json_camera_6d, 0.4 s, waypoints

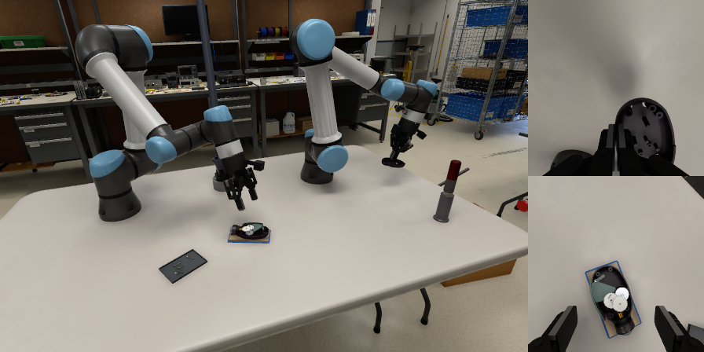R -52 77 900, 31 93 17, -43 30 -85, 78. L 548 -93 1202, -23 87 44, 18 48 -86, 2. Camera 581, -4 -90 -43
{"right": {"position": [-0.052, 0.077, 0.900], "rotation": [0.845, -0.196, -0.497, -0.432, 0.297, -0.851], "gripper": 0.078}, "left": {"position": [0.548, -0.093, 1.202], "rotation": [0.957, 0.120, 0.266, 0.178, 0.480, -0.859], "gripper": 0.002}}

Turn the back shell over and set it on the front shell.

{"right": {"position": [-0.037, 0.052, 0.908], "rotation": [0.509, -0.268, -0.818, -0.644, 0.511, -0.569], "gripper": 0.078}, "left": {"position": [0.443, -0.068, 1.121], "rotation": [0.871, 0.218, 0.440, 0.141, 0.746, -0.650], "gripper": 0.000}}
